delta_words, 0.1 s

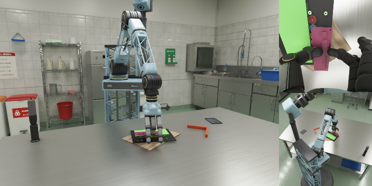R 63 390 957, 0 100 -4, 11 -4 -99, 10, tips 0 -18 158, 30 95 176, 0 14 160, -30 94 177. Base. Camera 444, 0 17 98, 100 0 0

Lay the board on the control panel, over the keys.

R right 30 down 12 away 13 ccw 1 close 10t500506497i500500500m500491495r500500500 B500500500
